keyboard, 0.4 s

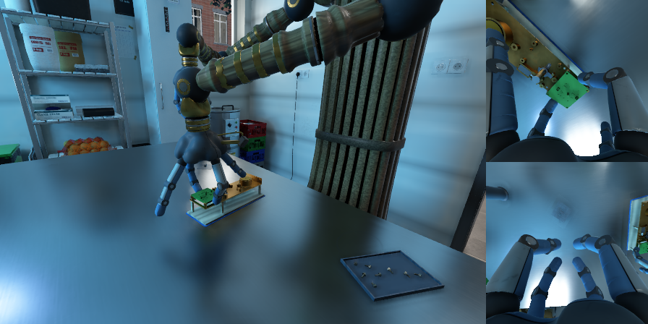R -201 106 916, 0 100 0, -26 0 -97, 40, tips 0 -29 179, 30 0 179, 0 30 179, -30 1 179. L -97 278 561, 7 100 5, 69 -1 -73, 65, tips 0 43 178, 137 0 165, 0 -43 178, -134 0 167. Base. Camera 345, 0 32 95, 100 -1 0

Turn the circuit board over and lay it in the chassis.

R> x1 L> e1 x15
